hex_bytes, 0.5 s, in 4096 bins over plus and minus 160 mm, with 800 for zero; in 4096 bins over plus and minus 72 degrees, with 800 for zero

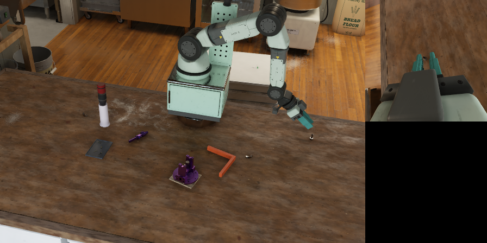R 592 1133 1545, 72 67 -18, -27 4 -96, 20. Camera 1228, 2 59 81, 100 -3 0

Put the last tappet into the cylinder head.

6B977C9FC8178337ADC8F
